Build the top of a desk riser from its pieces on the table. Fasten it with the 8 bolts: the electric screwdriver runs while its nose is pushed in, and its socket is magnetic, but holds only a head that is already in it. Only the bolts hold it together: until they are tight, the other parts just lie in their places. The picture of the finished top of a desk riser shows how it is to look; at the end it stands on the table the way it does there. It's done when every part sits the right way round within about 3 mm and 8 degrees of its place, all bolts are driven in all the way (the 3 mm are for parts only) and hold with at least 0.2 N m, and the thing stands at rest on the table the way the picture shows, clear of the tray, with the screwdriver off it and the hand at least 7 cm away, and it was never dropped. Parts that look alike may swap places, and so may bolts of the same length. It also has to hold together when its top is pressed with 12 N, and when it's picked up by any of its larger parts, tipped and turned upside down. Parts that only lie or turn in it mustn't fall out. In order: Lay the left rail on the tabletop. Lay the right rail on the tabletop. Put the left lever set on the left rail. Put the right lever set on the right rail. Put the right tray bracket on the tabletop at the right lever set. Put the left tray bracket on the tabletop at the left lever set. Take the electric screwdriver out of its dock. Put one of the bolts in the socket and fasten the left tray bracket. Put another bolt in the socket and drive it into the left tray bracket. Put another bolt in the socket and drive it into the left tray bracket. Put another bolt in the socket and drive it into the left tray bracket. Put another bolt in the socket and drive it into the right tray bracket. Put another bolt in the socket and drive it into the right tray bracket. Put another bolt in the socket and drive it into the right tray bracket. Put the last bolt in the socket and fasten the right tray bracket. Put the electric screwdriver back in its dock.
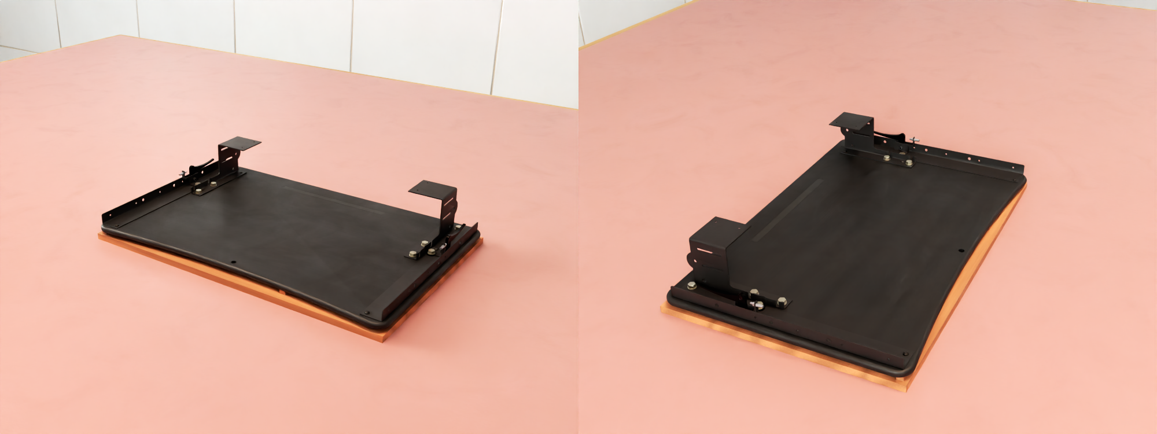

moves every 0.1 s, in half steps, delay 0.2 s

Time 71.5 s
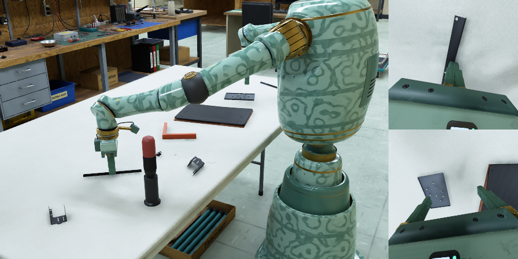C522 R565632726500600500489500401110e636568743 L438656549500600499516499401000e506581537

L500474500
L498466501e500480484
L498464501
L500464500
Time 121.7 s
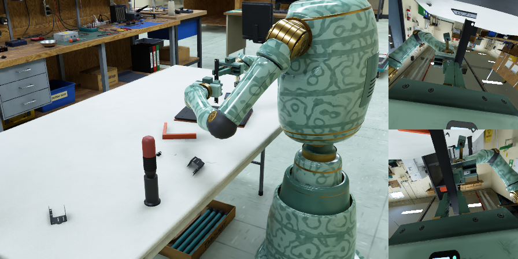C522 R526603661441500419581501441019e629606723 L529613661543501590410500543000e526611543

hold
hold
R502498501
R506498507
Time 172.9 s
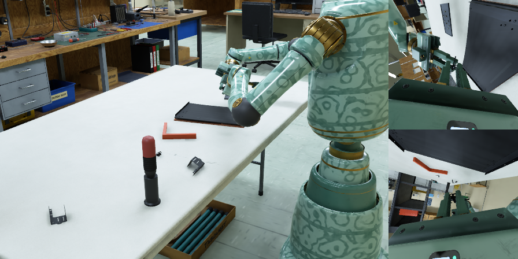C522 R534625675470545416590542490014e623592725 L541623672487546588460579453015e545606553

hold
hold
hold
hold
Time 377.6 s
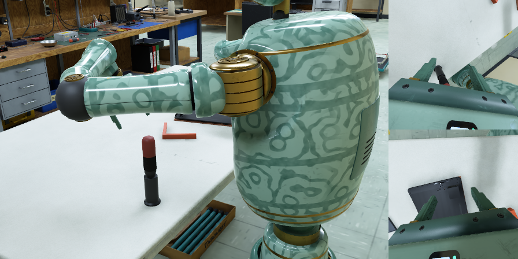C522 R547636655525597492468501405083e595559626 L461604535532592522589463525079e448559450

L537474423487536528500
L533482424487536527500
L529492432485534523504
L521498449488526518500
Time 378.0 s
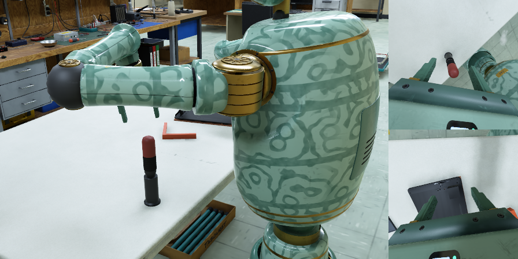C522 R547635655525597492468501405083e595559626 L470597517512599508599488499079e448550442

L517502462491518513497
L510502476494510508500
hold
hold
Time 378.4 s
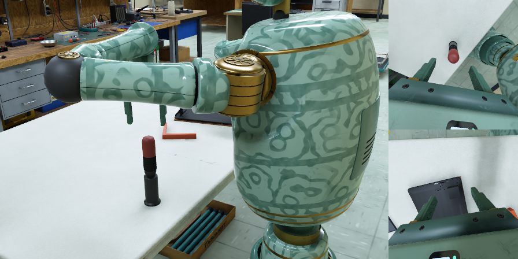C522 R547635655525597492468501405083e595559626 L474596507500600501598500483080e449545438

hold
hold
hold
hold
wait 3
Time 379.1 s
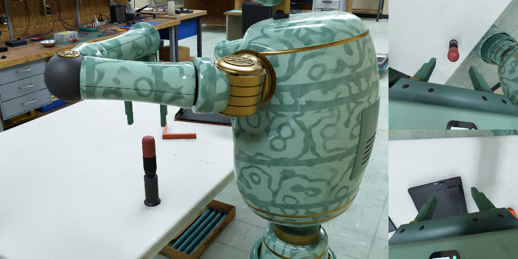C522 R547635655525597492468501405083e595559626 L474596506500600500598500482080e449545438

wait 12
L502502499500500500496
L501514502
L501530504500500500493
L501548504
L501560502500500500495
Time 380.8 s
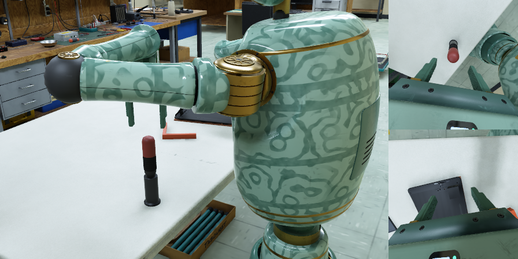C522 R547635655525597492468501405083e595559626 L474599507500600500598500482069e449545438

L502564499
L501562498
L501556498
L502548499
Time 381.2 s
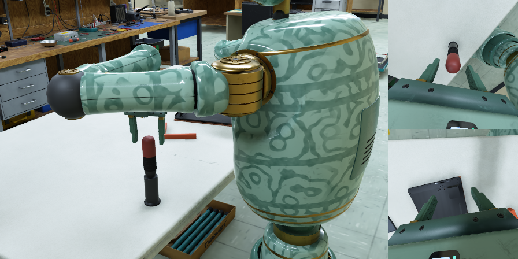C522 R547635655525597492468501405083e595559626 L474612507500600499598500482064e448554439

L502536499
L502522499500500500503
L502510499
L500502500501500502495
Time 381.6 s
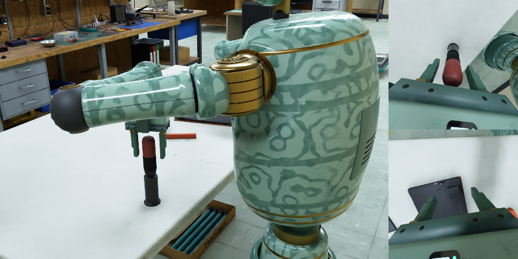C522 R547635655525597492468501405083e595559626 L474621507500600499598500482064e449561439

hold
hold
hold
hold
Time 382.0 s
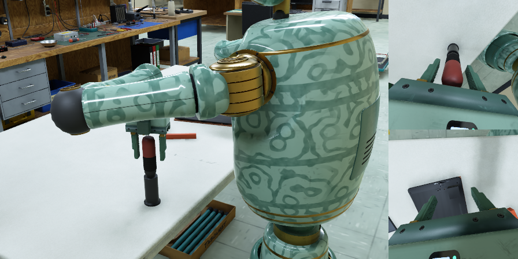C522 R547635655525597492468501405083e595559626 L474622507499600499598500482062e449562439

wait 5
L499498498500500500460
L500498500500500500460
L502500499502500499460
L502500499501502498490
L502498499499502498490
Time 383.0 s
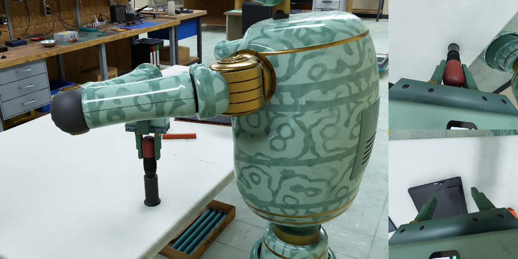C522 R547635655525597492468501405083e595559626 L474622507499600499598501482037e449561439

L502494499500500500490
L502484499
L502470499
L500454500
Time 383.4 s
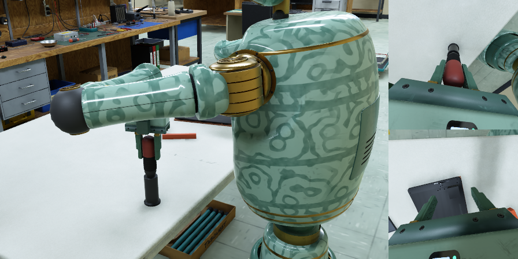C522 R547636655525597492468501405083e595559626 L474621507499600499598500481037e449561439

L500442500e498470501
L502436499
L502432499
L500430500
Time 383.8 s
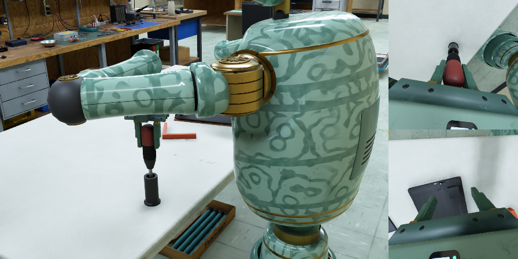C522 R547635655525597492468501405083e595559626 L474613507500600500598500481037e448556439

L500428500
L500438500
L500452500
L502472499
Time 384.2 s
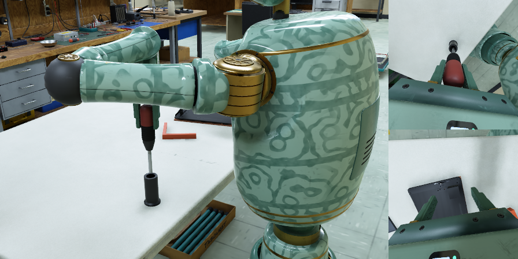C522 R547635655525597492468501405083e595559626 L474597507500600500598500481037e449546439

L502486499
L500494500
hold
hold
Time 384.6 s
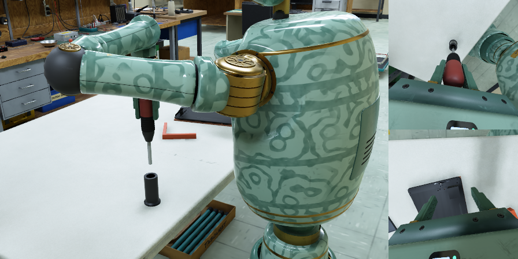C522 R547635655525597492468501405083e595559626 L474592507500600500598500482037e449542439

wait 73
R500500500500500500494
R493500491500494500500 L500498506500502500500
R482500480499488502487 L496498516500504500500
R463502464496478507500 L491498527500508500500
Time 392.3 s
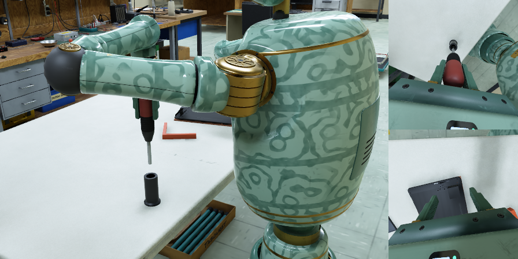C522 R547636655525597492468501405077e595559626 L474592507500600500598500481037e449542439

R447506450494468510484 L485498537500512500500
R433508438495458512500 L481498551500514500500
R428510433495454512488 L478496562500518500500
R427512429494454514500e463506500 L477494568502520499500
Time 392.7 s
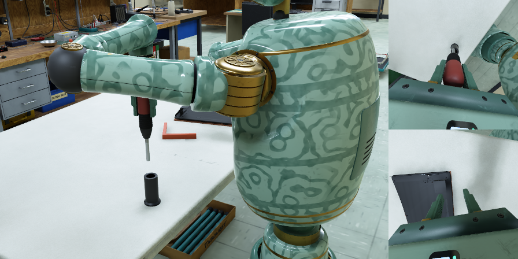C522 R538637646521598494487497401047e593560627 L472593514500600499597500475037e449542444

R427512425494452514495 L476496573502520501500
R429508424495452514500 L475498573502520501500
R429508424497452513500 L475496573501522502500
R428508426499452513500 L475496569501522502500
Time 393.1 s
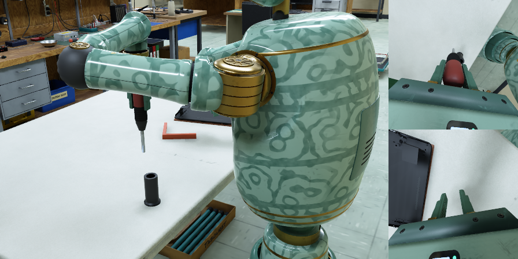C522 R524639633514599496518494402030e586561626 L467592527500600499593499463037e449544457

R428508428499452511500 L475498567502520501500
R430508432499454511500 L477498558502518501500
R432508436501458510500 L482496548502516499500
R448506446500466508500 L488494539502512499500
